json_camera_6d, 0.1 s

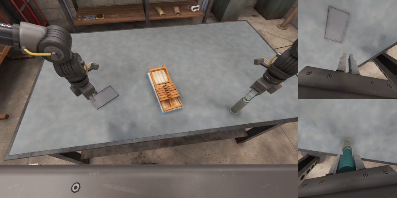R 476 -18 643, -1 52 86, 86 -43 27, 34. L -263 -3 640, 0 53 85, 71 59 -38, 9. Base. Head 0 58. Camera 694, 0 -53 -85
{"right": {"position": [0.476, -0.018, 0.643], "rotation": [-0.507, -0.739, 0.443, 0.862, -0.431, 0.268], "gripper": 0.034}, "left": {"position": [-0.263, -0.003, 0.640], "rotation": [0.702, -0.605, 0.375, 0.712, 0.594, -0.375], "gripper": 0.009}, "base": [0.000, 0.000, 0.000], "head": [-0.002, 1.012]}

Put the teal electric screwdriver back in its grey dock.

{"right": {"position": [0.476, -0.018, 0.644], "rotation": [-0.507, -0.739, 0.443, 0.862, -0.431, 0.268], "gripper": 0.059}, "left": {"position": [-0.263, -0.003, 0.639], "rotation": [0.702, -0.605, 0.375, 0.712, 0.594, -0.375], "gripper": 0.010}, "base": [0.000, 0.000, 0.000], "head": [-0.002, 1.013]}
